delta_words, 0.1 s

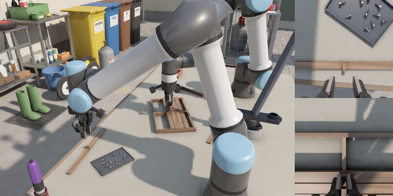R 96 638 1108, -1 100 0, -7 0 100, 7. L -266 600 846, 0 100 0, -29 0 -96, 30. Camera 1454, -1 47 88, 100 2 0

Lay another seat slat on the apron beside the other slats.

R down 1 tipaway 0 open 13 L right 0
